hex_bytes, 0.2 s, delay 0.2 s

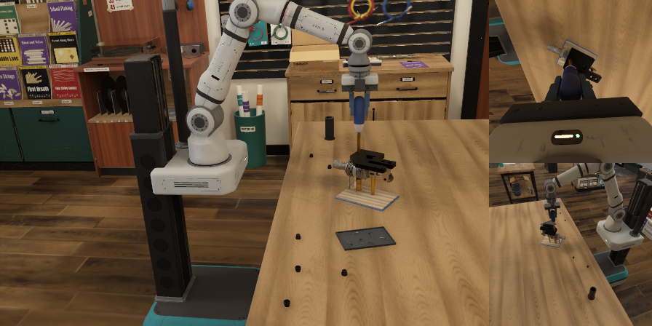R 341 466 1528, 0 100 0, 98 0 -19, 34. Base. Camera 758, -3 38 93, 100 7 0

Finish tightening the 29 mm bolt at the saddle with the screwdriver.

800800800800800800FF2800800800
